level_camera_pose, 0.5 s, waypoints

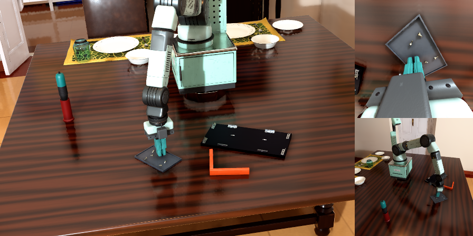R -119 925 1414, 0 100 0, -94 0 -35, 6. Camera 947, -3 49 87, 100 6 0
R470731604500600500406500465006

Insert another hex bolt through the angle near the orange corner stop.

R488721611500600499401500515000
